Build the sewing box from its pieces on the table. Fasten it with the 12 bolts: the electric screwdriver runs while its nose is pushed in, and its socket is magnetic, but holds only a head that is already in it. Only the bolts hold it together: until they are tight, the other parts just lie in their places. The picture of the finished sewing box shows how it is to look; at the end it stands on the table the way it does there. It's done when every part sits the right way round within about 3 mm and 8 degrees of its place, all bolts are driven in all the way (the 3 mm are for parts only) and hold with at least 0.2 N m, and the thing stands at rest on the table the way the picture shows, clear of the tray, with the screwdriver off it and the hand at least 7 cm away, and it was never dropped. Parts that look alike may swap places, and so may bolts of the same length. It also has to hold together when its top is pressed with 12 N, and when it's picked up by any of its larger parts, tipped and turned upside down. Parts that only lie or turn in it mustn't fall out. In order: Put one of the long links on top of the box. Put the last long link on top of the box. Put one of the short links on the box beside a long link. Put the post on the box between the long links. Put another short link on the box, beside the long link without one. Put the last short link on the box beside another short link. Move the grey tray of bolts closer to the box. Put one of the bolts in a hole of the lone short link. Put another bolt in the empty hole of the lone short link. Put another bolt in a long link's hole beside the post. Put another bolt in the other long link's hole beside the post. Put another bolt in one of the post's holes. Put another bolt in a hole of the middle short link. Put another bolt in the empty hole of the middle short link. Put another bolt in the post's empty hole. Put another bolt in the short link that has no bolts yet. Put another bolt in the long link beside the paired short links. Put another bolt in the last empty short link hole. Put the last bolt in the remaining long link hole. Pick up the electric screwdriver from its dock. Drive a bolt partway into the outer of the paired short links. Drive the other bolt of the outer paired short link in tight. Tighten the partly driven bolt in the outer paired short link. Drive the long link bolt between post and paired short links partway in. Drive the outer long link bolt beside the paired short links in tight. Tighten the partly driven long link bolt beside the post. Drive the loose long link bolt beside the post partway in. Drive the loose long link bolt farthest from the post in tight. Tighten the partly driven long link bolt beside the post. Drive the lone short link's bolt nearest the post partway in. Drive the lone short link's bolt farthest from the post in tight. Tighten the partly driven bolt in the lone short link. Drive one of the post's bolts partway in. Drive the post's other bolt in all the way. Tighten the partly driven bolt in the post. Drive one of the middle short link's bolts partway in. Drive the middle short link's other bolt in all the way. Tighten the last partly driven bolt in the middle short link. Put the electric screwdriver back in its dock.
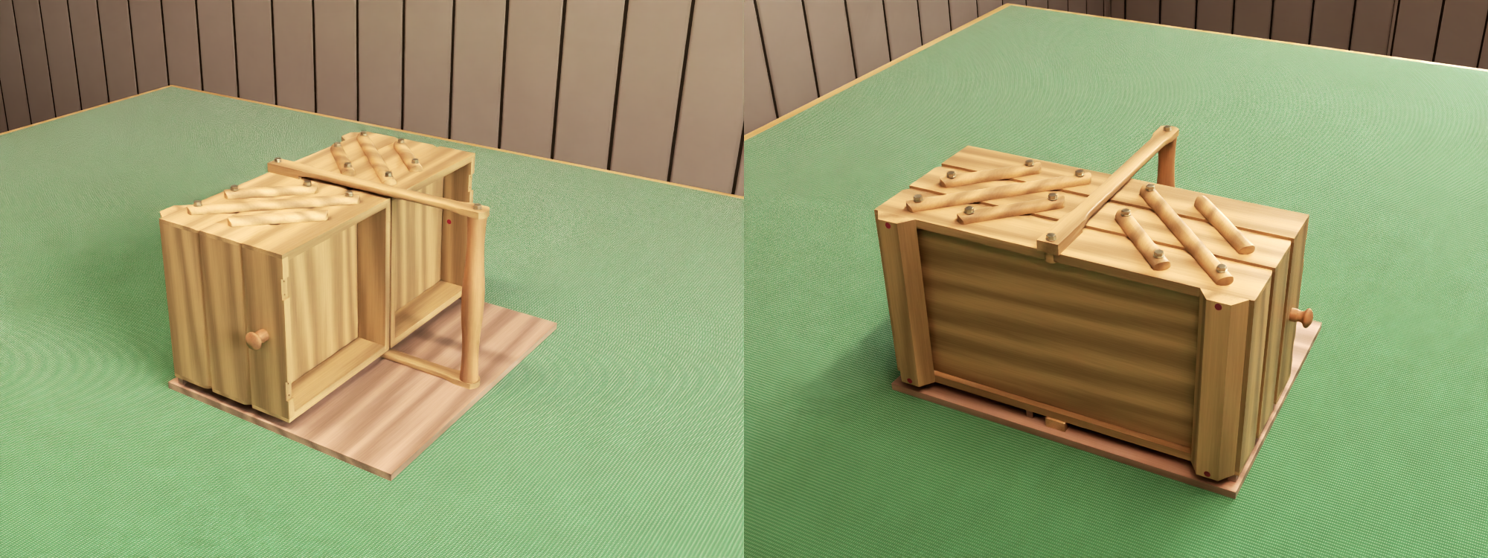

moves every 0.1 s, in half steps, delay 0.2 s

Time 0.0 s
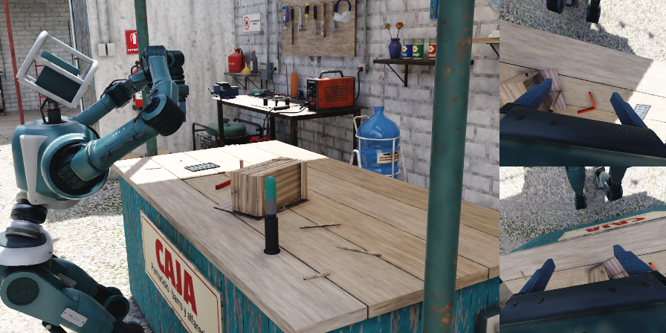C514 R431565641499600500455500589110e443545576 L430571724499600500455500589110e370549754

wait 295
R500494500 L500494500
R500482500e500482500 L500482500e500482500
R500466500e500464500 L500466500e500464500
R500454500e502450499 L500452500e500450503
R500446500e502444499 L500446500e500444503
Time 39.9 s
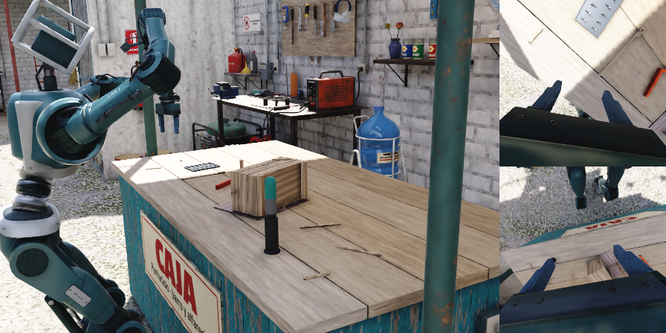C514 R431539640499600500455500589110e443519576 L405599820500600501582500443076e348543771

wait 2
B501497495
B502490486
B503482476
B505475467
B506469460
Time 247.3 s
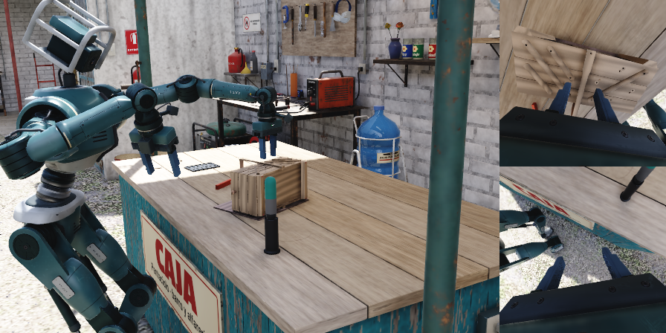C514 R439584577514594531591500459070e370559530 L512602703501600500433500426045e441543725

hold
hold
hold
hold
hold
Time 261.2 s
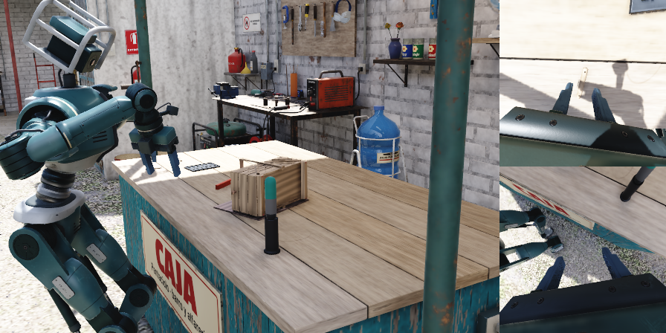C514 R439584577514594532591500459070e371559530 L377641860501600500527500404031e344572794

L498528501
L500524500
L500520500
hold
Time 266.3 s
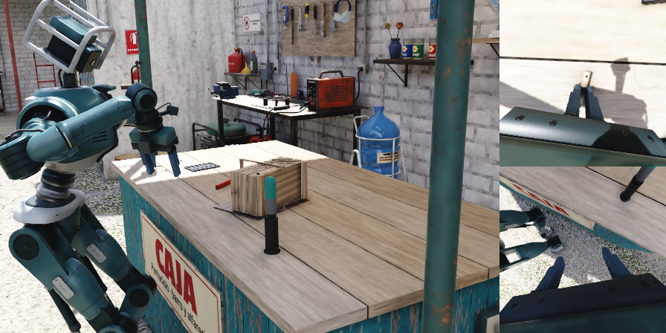C514 R439584577514594531591500459070e371559530 L377645858501600500529500404010e344573794

L550470427500484500500
L557478416500482500500e470500487
L560480413497480500500
L561480412497480500500
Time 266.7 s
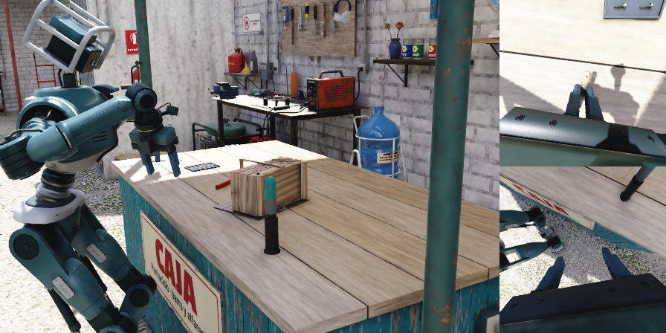C514 R439584577514594531591500459070e370559530 L387637844501600502539501408010e335571791

L561480412498480501500e496502498
L560478413500480500500
L560480416499480498500
L561480415499480498500e518500508
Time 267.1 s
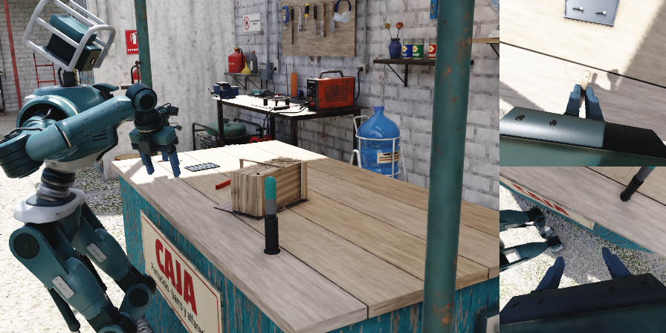C514 R439584577514594531591500459070e370559530 L399632826500600502552501414010e334571790

L561480412497482500500
L560480413497482500500
L560480413498480501500e539494514
L557480413500480500500
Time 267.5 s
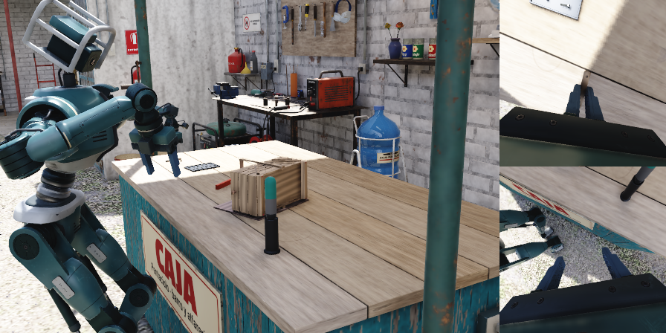C514 R439584577514594531591500459070e370559530 L412628808501600501563500422010e339570793

L558480412500480500500
L557480413499480498500
L560478413499480498500e567484516
L560476413500480500500
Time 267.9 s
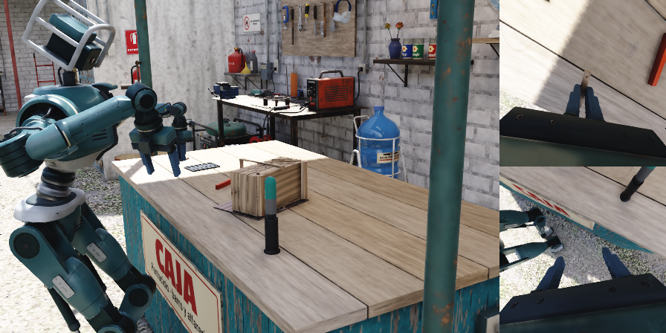C514 R439584577514594532591500459070e370558530 L424624790500600501573501432010e349567796

L561474412498480501500
L563474411497480500500
L561476415499480498500
L560476416500480500500
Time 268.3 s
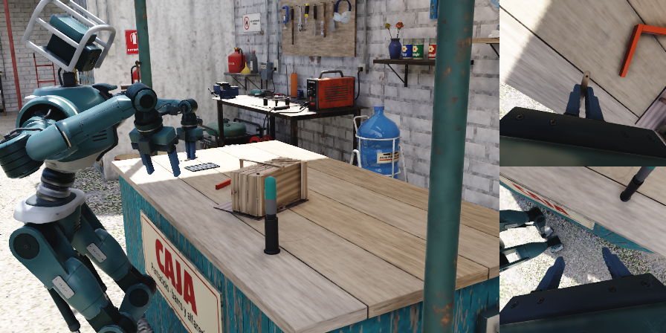C514 R439584577514594531591500459070e370559530 L437619771500600501582501443010e367560798

L561478415500482500500
L560478413500482500500
L558478415499480498500
L557476416499480498500e589458462
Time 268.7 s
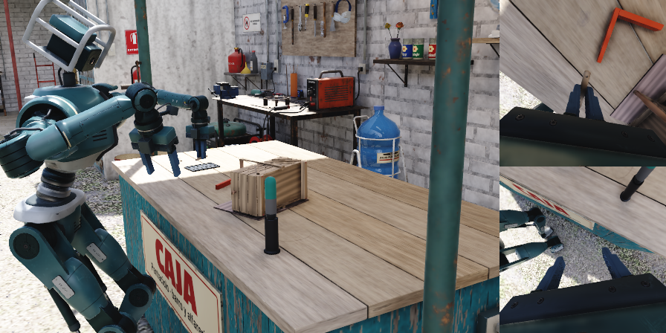C514 R439584577514594531591500459070e370559530 L449614753500600501589501455010e387552795

Re500502500 L558476415499480498500
L560476416499480498500e586464446
L560478416500480500500
L561476415500482500500
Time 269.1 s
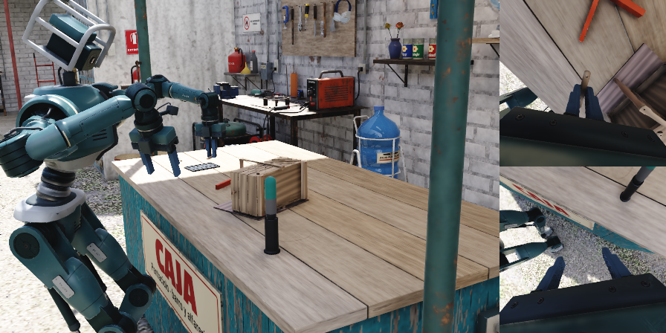C514 R439584577514594531591500459070e370559530 L461609735500600501595501469010e406544785

L560478413500482500500
L561476412499482498500
L564476412499480498500
L561478415499480498500e557482413
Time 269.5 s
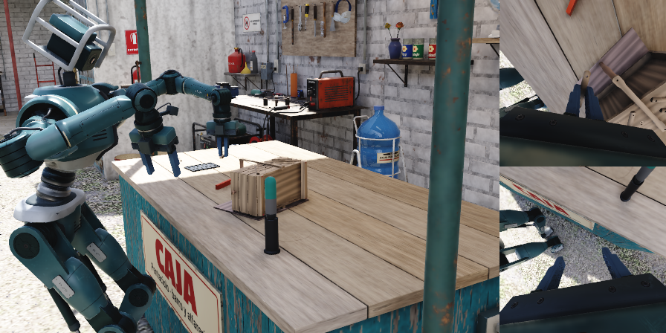C514 R439584577514594531591500459070e370558530 L474604717499600501598501482010e422539770

L560478413500480500500
L557478416502482499500
L554482419500482497500
L546496434499486498500
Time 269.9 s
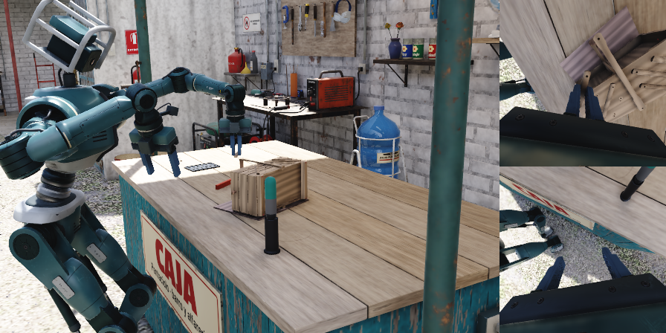C514 R439584577514594531591500459070e370559530 L487600699499600501600501496010e433537751

L535512451499490498500
L519524476499494498500
L509526492
L504516502
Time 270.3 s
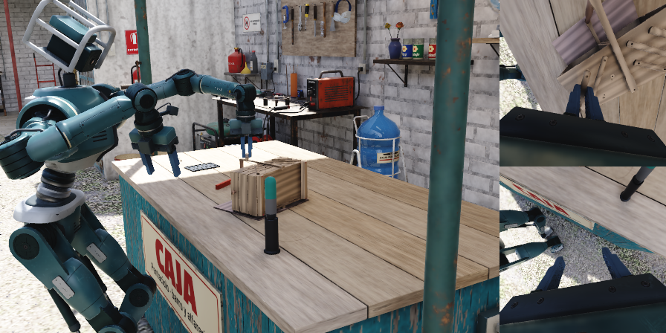C514 R439584577514594531591500459070e370559530 L494601688499600501600501504010e438539738

hold
L498502501
hold
L500500500
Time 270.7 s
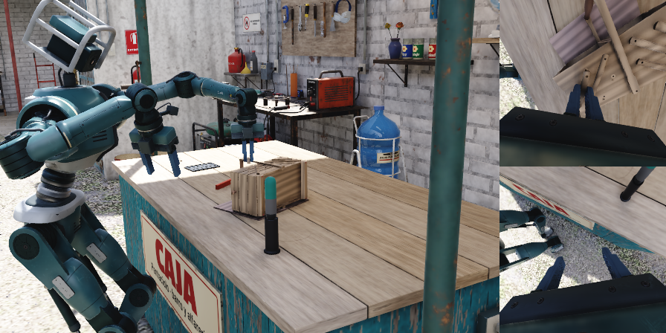C514 R439584577514594532591500459070e370559530 L494603688500600500600500505010e438540738

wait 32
L500502500
L500514500
L500524500
L500528500
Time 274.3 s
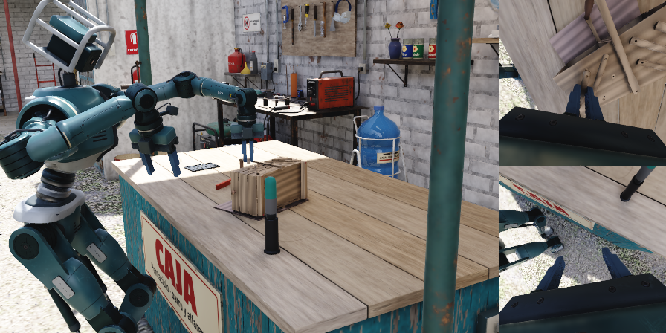C514 R439584577514594532591500459070e370559530 L494604688500600500600500505010e439541738

L502526499
L500520500
L500514500
L500508500
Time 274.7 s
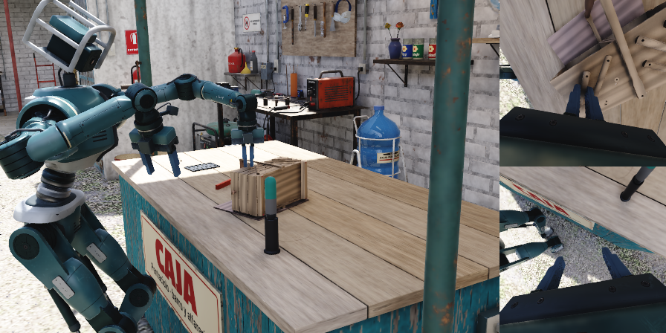C514 R439584577514594532591500459070e370559530 L494609688500600501600500505010e439543738

L501506502
L501506502
L501506502
hold
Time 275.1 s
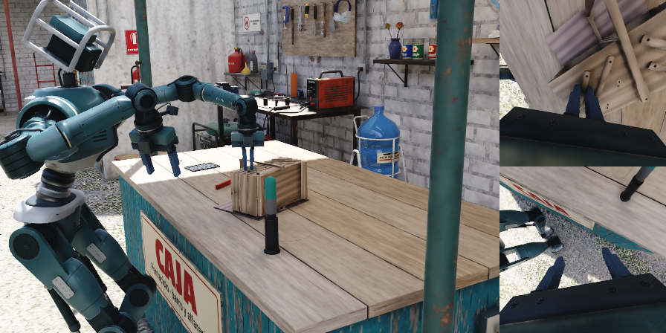C514 R439584577514594532591500459070e370559530 L494611688500600500600500505010e439544738

hold
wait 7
L501502502500500500515
L501502502500500500508
hold
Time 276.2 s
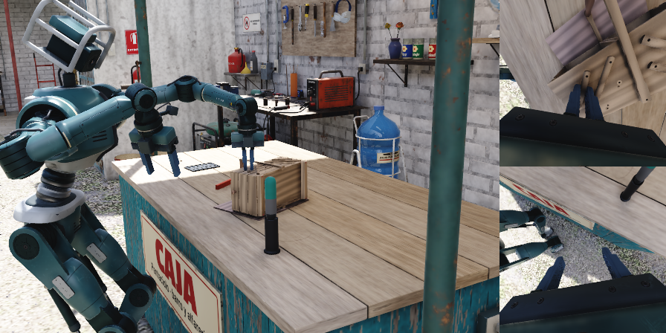C514 R439584577514594532591500459070e370559530 L494611688500600500600500505010e439544738

hold
L500500500
L500494500
L500486500500500500509
L500476497
